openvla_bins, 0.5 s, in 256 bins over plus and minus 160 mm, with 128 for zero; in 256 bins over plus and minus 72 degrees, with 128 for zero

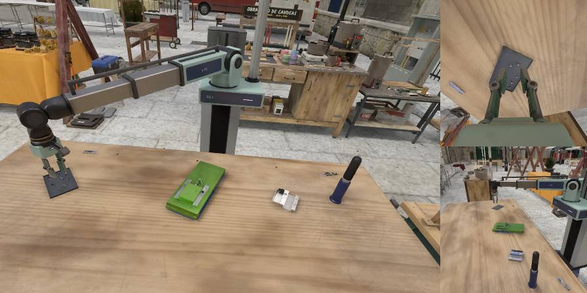R -602 90 822, -7 82 56, -37 50 -78, 27. Base. Camera 686, 8 -82 -57

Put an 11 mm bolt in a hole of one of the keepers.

128 128 128 128 128 128 72 127 101 128
